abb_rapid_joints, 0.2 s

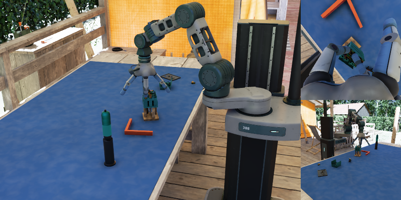R joints 68 44 23 103 -3 55 46, -10 -515 149, 3 0 -100, -91 -41 -3, 14, tips 0 -16 157, 112 0 148, 0 17 157, -112 0 148. Torso joints 570. Base. Camera 1534 59 823, -86 -31 -40, -32 95 -3
MoveAbsJ [67.8,43.8,22.9,103.1,-2.8,54.6,46.0], vmax, fine, tool0;
g_MoveTo 13.8;
Set_thumb [0.0,-16.0,157.1];
Set_index [111.9,0.0,147.5];
Set_middle [0.0,16.8,156.7];
Set_ring [-111.9,0.0,147.9];
Set_torso [570.3];
Set_base [0.0,0.0,0.0];

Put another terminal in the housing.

g_MoveTo 16.0;
Set_thumb [0.0,-17.4,157.0];
Set_index [120.0,0.0,141.5];
Set_middle [0.0,17.5,156.7];
Set_ring [-119.9,0.0,141.9];
Set_base [-0.1,0.0,0.0];
